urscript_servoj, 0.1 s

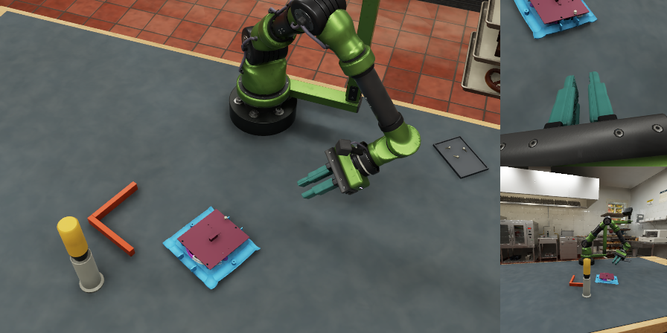R joints -40 39 27 112 -84 104 -73, 256 189 72, 33 -73 -60, -72 -60 34, 17. Camera 990 333 993, -61 -23 -76, -35 94 0
servoj([-0.7021, 0.6879, 0.4703, 1.9525, -1.4701, 1.8065, -1.2789])
rq_move(208)

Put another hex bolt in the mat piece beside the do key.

servoj([-0.7349, 0.6523, 0.5855, 1.9670, -1.4097, 1.7318, -1.3994])
